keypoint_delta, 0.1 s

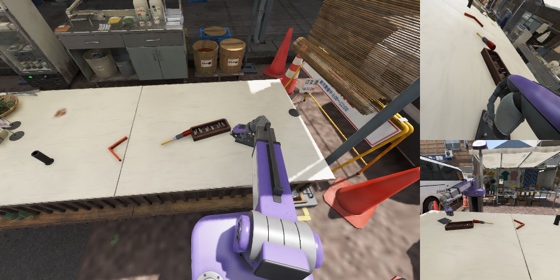R 171 845 620, -1 100 0, -87 -1 49, 0, tips 18 42 103, 20 54 102, 7 32 74, -8 30 68, -17 31 60. Base. Head -5 54. Camera 1653, 0 81 59, 100 0 0

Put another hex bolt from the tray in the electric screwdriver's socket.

R444496495502501500496500507t500502499i500498499m500500500r500500499l501499500 B500500500
